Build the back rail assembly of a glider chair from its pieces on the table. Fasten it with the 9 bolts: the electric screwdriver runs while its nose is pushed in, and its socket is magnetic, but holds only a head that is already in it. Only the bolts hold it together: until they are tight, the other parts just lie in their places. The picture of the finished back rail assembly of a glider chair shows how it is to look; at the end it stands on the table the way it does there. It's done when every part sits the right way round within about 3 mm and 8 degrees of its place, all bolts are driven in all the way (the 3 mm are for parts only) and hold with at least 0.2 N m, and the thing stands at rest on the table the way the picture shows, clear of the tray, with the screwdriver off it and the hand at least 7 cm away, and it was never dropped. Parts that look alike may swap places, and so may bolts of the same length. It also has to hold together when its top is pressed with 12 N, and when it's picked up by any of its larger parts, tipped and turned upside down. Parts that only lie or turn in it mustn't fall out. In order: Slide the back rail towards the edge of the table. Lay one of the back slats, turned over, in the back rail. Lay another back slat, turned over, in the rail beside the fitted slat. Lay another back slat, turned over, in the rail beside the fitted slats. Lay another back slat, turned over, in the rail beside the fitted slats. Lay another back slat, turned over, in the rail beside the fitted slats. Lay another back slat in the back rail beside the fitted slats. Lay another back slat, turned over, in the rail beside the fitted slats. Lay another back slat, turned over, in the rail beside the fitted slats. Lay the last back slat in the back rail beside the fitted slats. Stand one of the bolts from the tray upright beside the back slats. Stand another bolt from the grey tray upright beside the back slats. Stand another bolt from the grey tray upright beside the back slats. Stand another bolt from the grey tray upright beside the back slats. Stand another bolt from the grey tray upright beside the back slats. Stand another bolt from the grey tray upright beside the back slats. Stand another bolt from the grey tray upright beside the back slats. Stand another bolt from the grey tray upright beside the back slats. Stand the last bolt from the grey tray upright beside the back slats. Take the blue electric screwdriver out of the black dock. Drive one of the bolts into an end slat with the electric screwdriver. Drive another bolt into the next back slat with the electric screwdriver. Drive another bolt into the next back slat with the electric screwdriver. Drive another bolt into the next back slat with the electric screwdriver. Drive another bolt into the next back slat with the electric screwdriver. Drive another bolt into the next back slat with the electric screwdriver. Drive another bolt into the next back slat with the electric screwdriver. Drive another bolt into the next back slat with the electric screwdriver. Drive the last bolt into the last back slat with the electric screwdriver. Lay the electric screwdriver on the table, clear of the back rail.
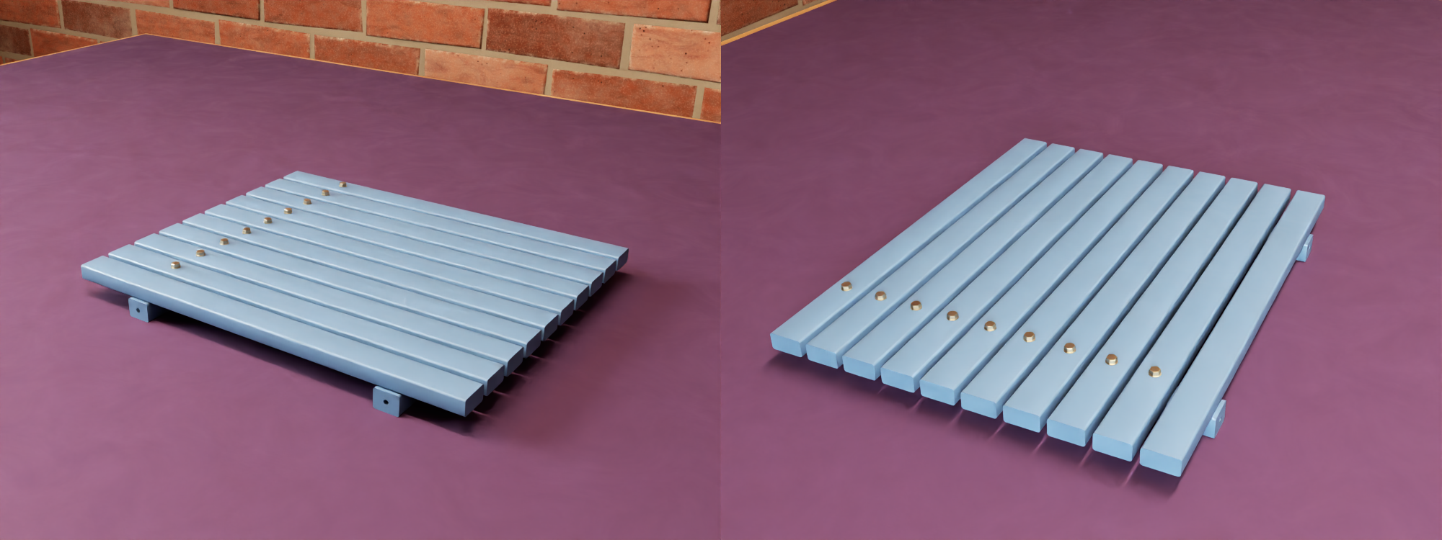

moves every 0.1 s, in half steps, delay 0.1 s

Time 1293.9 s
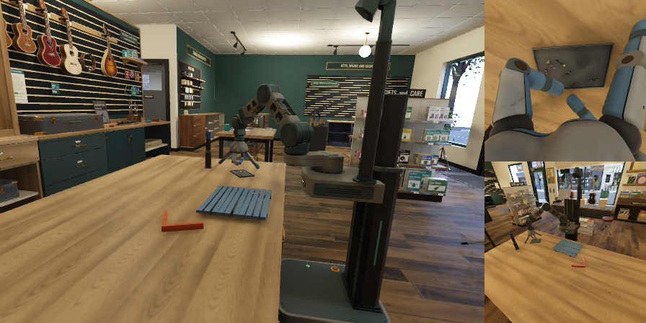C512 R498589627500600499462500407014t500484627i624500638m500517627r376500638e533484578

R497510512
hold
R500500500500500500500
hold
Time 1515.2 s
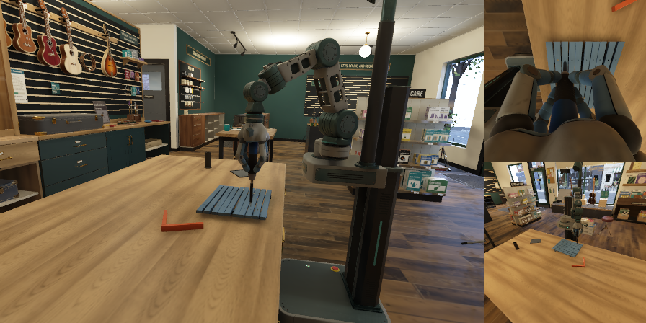C512 R511552474500600500444500583025t500477655i522500656m500521655r478500656e570451495

R499508498i473499483m501476486
R500504500i473499483m501476486
Ri473499483m501476486
Ri473499483m501476486
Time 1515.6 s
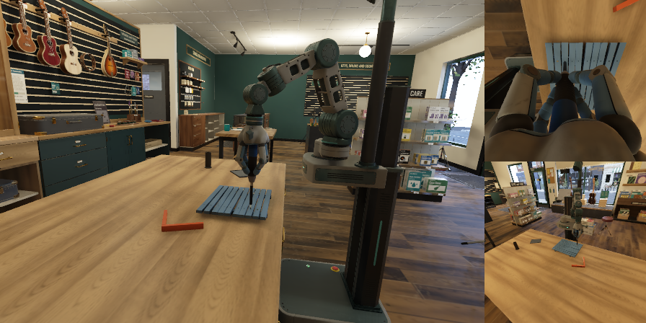C512 R511553474500600500443500582025t500477655i522500656m500521655r478500656e569451495

Ri473499483m501476486
Ri473499483m501476486
Ri473499483m501476486
Ri473499483m501476486
Ri473499483m501476486
Ri473499483m501476486
Ri473499483m501476486
R500498500i473499483m501476486
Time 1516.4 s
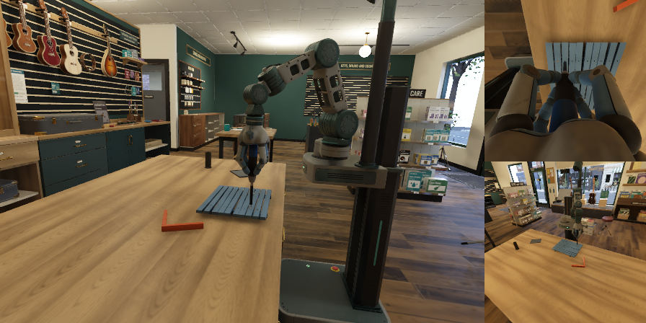C512 R511553474500600500443500582025t500477655i522500656m500521655r478500656e569451495

R500500500i473499483m501476486
R500502500i473499483m501476486
R500504500m501476486
R500504500m501476486
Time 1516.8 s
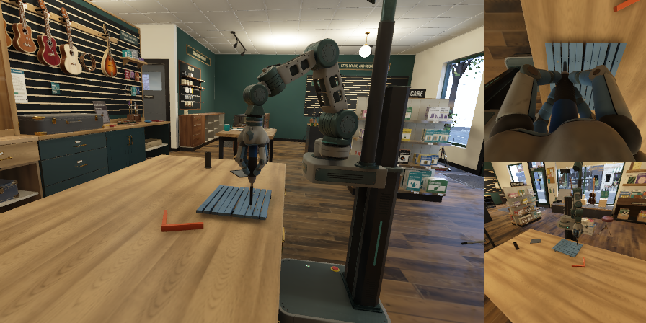C512 R511554474500600500443500582025t500477655i522500656m500521655r478500656e569451495

Ri473499483m501476486
Ri473499483m501476486
Rm501476486
Rm501476486
Rm501476486
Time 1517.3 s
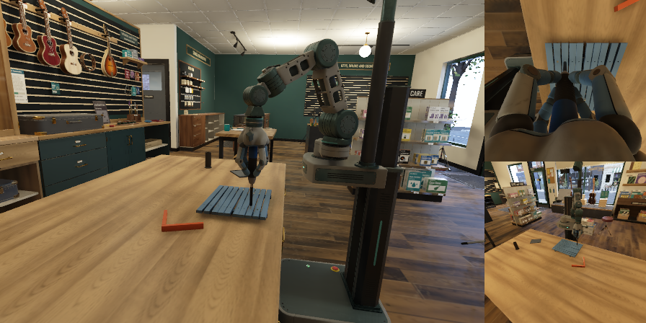C512 R511555474500600500443500582025t500477655i522500656m500521655r478500656e569451495

Rm501476486
Rm501476486
Rm501476486
Rm501476486
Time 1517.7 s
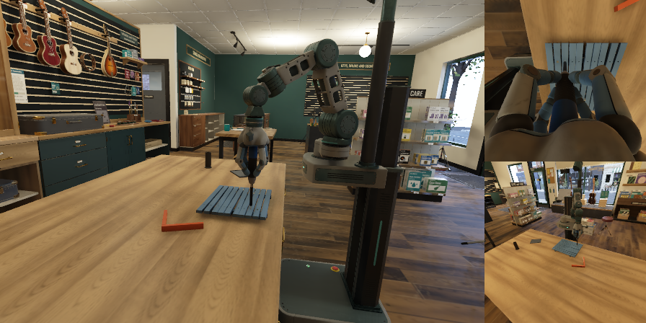C512 R511555474500600500443500582025t500477655i522500656m500521655r478500656e569451495

Rm501476486
R500502500m502476486
R500504500m502476486
R500504500m502476486
R500502500m502476486
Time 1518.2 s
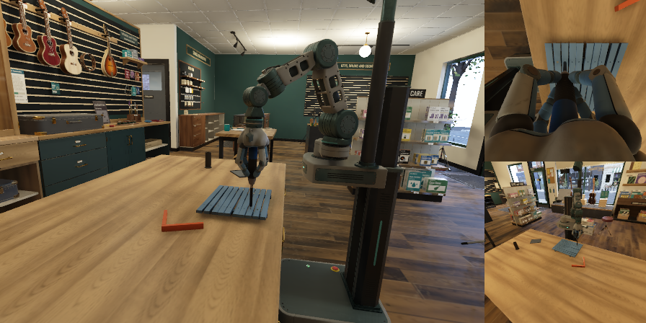C512 R511556474500600500443500582025t500477655i522500656m500521655r478500656e568452495

R500502500m502476486r528499483
R500502500498500501500m502476486r528499483
R500502500m502476486r528499483
R498500501m502476486r528499483
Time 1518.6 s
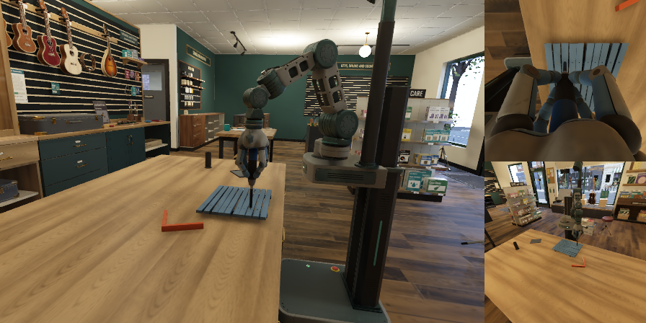C512 R511556474500600500444500583025t500477655i522500656m500521655r478500656e568452495

R498500501m502476486r528499483
Rm502476486r528499483
R498502501i473499483m502476486r528499483
R502502499i473499483m502476486r528499483
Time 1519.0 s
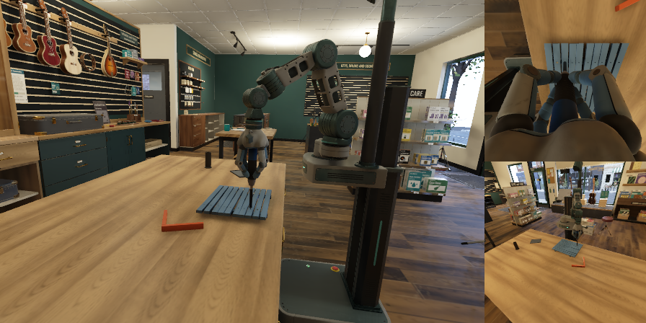C512 R511556474500600500443500582025t500477655i522500656m500521655r478500656e568452495

R504502498i473499483m502476486r528499483
Ri473499483m502476486r528499483
Rm502476486
Rm502476486r528499483
